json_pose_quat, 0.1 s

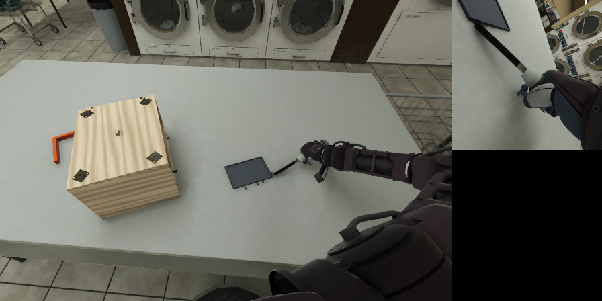R 406 -509 9, 11 -29 -95, 99 15 7, 0, tips 29 53 86, 16 30 59, 5 29 59, -7 25 55, -18 25 54. Base. Head -26 51. Camera 119 -37 648, 56 -27 -78, -44 -90 0
{"arm": {"position": [0.406, -0.509, 0.009], "rotation": [0.142, 0.646, 0.746, -0.075], "gripper": 0.000, "thumb": [0.029, 0.053, 0.086], "index": [0.016, 0.030, 0.059], "middle": [0.005, 0.029, 0.059], "ring": [-0.007, 0.025, 0.055], "little": [-0.018, 0.025, 0.054]}, "base": [0.000, 0.000, 0.000], "head": [-0.450, 0.897]}

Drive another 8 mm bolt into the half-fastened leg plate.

{"arm": {"position": [0.409, -0.509, 0.009], "rotation": [0.173, 0.637, 0.750, -0.049], "thumb": [0.028, 0.056, 0.085], "index": [0.017, 0.039, 0.046], "middle": [0.004, 0.038, 0.050], "ring": [-0.009, 0.035, 0.045], "little": [-0.017, 0.033, 0.040]}, "head": [-0.448, 0.897]}
